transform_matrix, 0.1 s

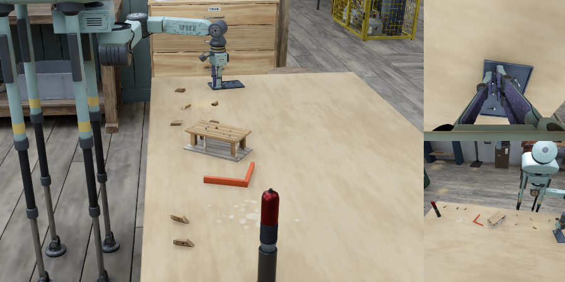R 641 238 20, 0 0 -100, -30 95 0, 6. Base. Camera 429 -2030 760, 7 91 -41, 100 -8 0
matrix: -0.954 -0.299 0.000 0.641 -0.299 0.954 0.003 0.238 -0.001 0.003 -1.000 0.020; gripper: 0.006
base: 0.000 0.000 0.000

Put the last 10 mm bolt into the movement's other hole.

matrix: -0.954 -0.300 -0.001 0.640 -0.300 0.954 0.003 0.238 0.000 0.003 -1.000 0.029; gripper: 0.004
